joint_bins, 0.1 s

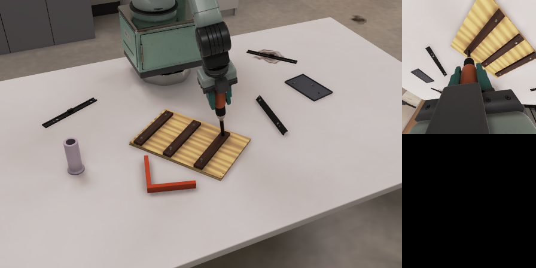R joints 8 44 6 98 10 49 -4, 471 -13 172, -16 21 -96, -12 -97 -20, 35. Camera 1382 -508 884, -70 34 -63, 42 91 2

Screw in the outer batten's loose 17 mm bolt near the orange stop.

133 134 130 119 131 138 124 0
